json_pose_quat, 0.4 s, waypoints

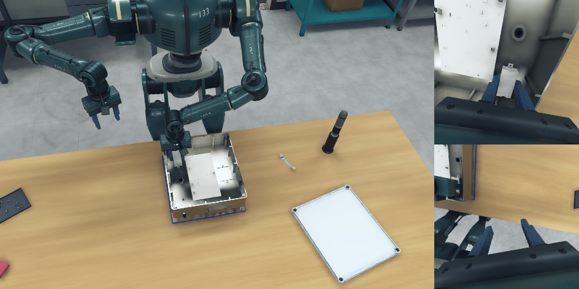R 326 -305 1024, 0 0 -100, 42 -91 0, 60. L 366 -82 821, 0 1 -100, 1 -100 -1, 34. Base. Camera 1214 -144 1978, -60 15 -79, 20 98 4
{"right": {"position": [0.326, -0.305, 1.024], "rotation": [0.001, -0.976, -0.216, 0.000], "gripper": 0.060}, "left": {"position": [0.366, -0.082, 0.821], "rotation": [0.003, -1.000, -0.006, 0.000], "gripper": 0.034}, "base": [0.000, 0.000, 0.000]}

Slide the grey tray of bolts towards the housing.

{"left": {"position": [0.366, -0.076, 0.895], "rotation": [0.002, -1.000, -0.004, 0.000]}}
